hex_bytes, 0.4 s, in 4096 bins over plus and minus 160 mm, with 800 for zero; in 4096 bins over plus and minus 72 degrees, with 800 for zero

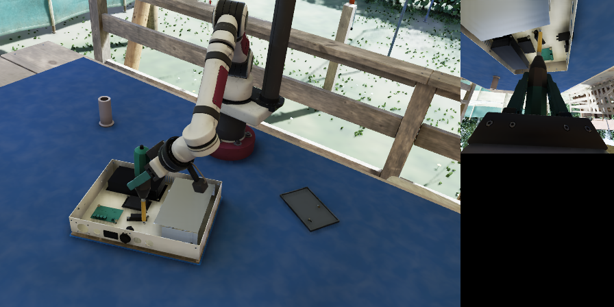R -149 620 731, -56 76 34, -52 0 -85, 34. Camera 768, 6 58 81, 100 -9 0

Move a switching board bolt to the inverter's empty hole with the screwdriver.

837801843800800800FFF
